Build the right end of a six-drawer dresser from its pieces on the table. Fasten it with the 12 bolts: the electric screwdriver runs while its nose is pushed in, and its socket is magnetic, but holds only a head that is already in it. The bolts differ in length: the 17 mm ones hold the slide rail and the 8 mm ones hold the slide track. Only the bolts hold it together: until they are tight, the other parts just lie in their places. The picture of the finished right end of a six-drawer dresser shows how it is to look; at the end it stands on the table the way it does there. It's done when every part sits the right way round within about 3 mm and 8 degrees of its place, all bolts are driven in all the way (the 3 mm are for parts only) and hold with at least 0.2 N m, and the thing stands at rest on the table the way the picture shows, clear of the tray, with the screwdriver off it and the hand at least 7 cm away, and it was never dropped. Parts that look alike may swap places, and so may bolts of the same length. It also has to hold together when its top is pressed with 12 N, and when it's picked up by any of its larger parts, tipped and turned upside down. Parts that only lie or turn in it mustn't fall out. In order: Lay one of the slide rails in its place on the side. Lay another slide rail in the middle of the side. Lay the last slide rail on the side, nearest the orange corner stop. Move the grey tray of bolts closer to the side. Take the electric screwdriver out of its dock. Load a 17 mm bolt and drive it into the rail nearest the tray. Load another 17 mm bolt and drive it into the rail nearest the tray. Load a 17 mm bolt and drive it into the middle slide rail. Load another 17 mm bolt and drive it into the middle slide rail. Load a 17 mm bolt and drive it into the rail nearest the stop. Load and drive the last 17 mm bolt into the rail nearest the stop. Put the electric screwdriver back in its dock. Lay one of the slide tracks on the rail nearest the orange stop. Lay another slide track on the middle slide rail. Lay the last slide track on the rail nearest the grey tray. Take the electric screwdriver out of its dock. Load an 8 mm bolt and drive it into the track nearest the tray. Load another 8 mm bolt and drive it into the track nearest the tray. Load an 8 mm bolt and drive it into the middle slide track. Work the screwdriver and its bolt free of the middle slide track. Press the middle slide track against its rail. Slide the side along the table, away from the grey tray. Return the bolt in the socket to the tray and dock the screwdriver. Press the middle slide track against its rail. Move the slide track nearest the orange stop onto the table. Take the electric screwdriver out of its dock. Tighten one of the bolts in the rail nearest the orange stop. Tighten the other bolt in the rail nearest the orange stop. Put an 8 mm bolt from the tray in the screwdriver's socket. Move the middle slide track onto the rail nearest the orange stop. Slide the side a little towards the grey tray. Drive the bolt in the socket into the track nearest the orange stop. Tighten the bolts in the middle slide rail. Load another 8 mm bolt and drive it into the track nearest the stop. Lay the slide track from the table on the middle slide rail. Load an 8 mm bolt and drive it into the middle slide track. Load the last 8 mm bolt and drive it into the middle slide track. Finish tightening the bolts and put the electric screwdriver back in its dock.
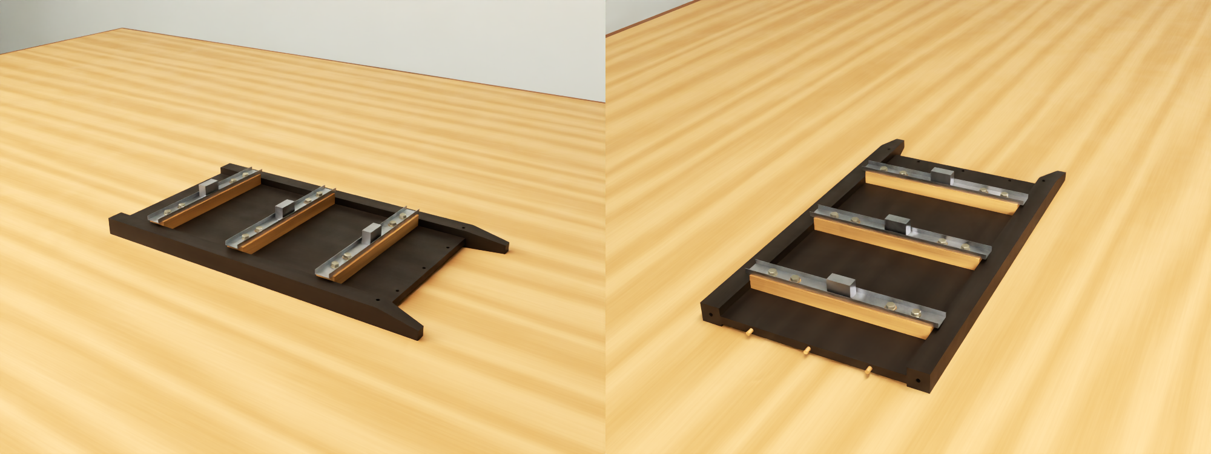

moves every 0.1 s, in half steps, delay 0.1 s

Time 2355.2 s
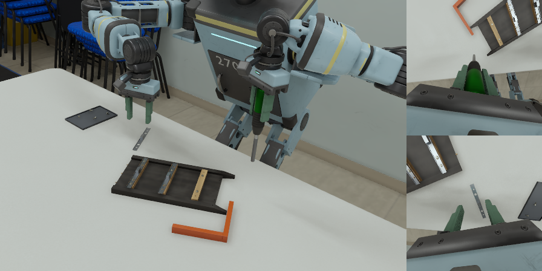C530 R460653531500600501405500531050e417594597 L539616478500600500448500585031e613580470

R543506415500494500500
R544506414497494500500
R543508415497494500500
R542508414500494500500
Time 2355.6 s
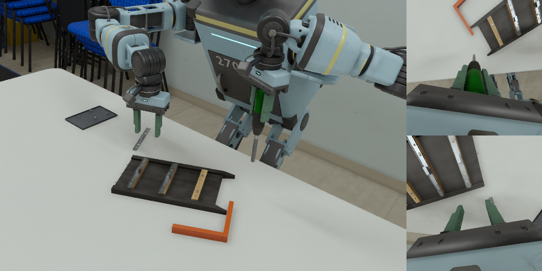C530 R469655513500600500404500527050e427596580 L539616478500600500448500585031e613580470

R539506411500494500500 L500498500
R539504411498494501500
R539506413498494501500
R540512415498494501500
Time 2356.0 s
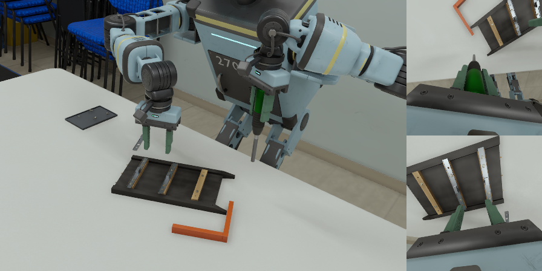C530 R478656494500600501403500522050e441597565 L539616478500600500448500585031e613580470

R532524431 L500498500
R522538450498498501500
R508546471497498500500
R501546489
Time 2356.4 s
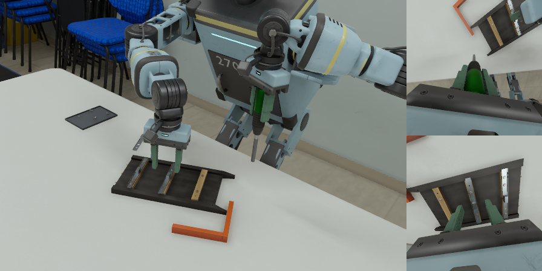C530 R484662481500600501402500520050e458600554 L539616478500600500448500585031e613580470

R497530500
R498512501
hold
hold
